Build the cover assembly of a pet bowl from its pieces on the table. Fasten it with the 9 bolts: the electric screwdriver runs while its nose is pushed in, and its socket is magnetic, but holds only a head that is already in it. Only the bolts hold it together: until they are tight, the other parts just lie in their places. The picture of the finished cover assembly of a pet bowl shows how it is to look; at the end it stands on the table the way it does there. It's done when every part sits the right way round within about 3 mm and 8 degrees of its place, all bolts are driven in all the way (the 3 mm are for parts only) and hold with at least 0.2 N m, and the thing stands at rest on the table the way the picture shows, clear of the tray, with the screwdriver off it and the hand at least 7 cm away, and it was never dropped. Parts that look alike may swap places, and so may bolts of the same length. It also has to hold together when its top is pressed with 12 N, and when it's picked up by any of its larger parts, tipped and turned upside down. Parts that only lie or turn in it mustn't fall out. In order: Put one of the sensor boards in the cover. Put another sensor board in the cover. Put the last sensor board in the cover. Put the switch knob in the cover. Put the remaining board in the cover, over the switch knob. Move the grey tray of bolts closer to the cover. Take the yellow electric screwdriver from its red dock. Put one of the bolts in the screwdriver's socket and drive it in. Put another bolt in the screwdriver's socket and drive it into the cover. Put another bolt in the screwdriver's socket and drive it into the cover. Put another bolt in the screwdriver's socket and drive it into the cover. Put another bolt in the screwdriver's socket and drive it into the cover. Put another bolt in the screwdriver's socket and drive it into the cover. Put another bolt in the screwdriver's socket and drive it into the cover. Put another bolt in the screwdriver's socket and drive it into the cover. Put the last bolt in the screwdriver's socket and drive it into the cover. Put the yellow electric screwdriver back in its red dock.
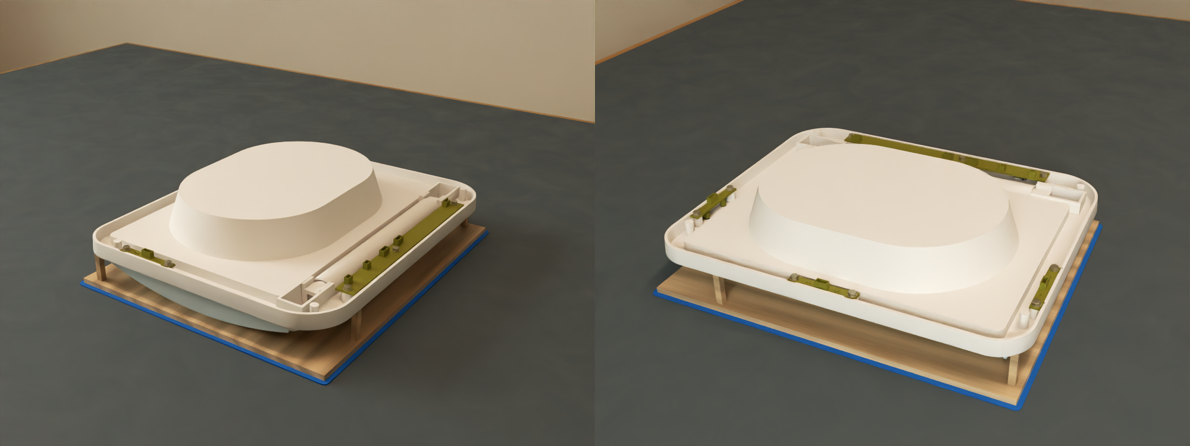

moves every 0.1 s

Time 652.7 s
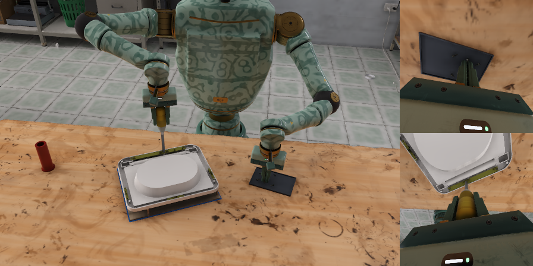C537 R470688516501600500401501486033e410614554 L561731491501600500406501533002e616678537

R500495501 L500491501500494501500
R500491501 L499489501501489502500
R500489501 L499490501502482503500
R502489500 L498493500503476503500
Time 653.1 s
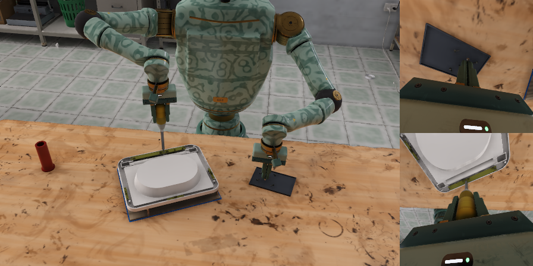C537 R469684517500600500401500486033e410613554 L560727491497600502401497512002e618676536

R508485495499500497500 L497496500503472503500
R516480490499500494500 L497497500504471504500
R525478486499499492500 L496496501504471504500
R534478481498499489500 L497496500504471503500
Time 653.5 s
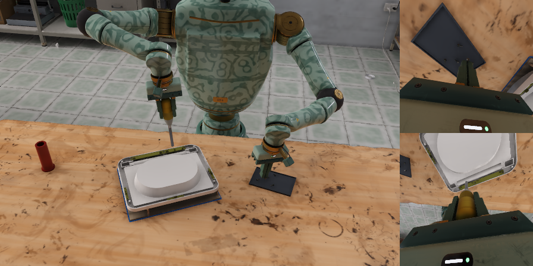C537 R478676511510600499402510485033e412610553 L559725491490599505406492468002e619675535

R539483477498500488500 L497497500505472503500
R542488475498500487500 L496498500506472504500
R545494474498500486500 L496498500506471503500e501502502
R545499474498500486500 L497498501506471503500
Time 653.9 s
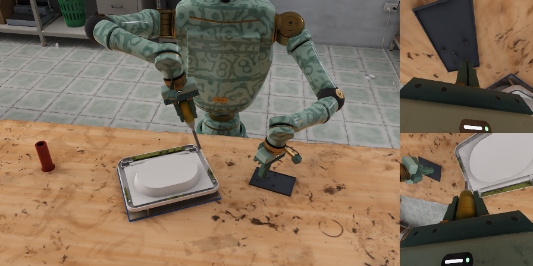C537 R494672502527596498405526485033e421613545 L557724491484598507425493434002e620675536

R545503477498500487500 L497498501507472503500
R545507480498501487500 L497498500508472502500
R539511483498501488500 L496498499508471502500
R530514486498501490500 L495498499508472502500
